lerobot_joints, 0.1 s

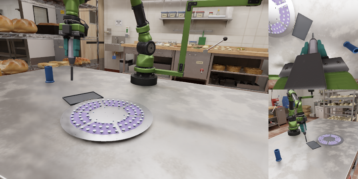R joints 27 17 -7 97 -11 72 -68, 376 -217 187, 13 3 -99, 19 -98 0, 30. Camera 933 319 263, -88 -36 -30, -39 92 5
{"j1.pos": 27.0, "j2.pos": 17.4, "j3.pos": -6.9, "j4.pos": 96.7, "j5.pos": -11.5, "j6.pos": 71.7, "j7.pos": -68.4, "grip.pos": 32}

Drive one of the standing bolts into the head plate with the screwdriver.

{"j1.pos": 26.5, "j2.pos": 16.5, "j3.pos": -1.4, "j4.pos": 100.6, "j5.pos": -8.9, "j6.pos": 68.8, "j7.pos": -83.0, "grip.pos": 1}
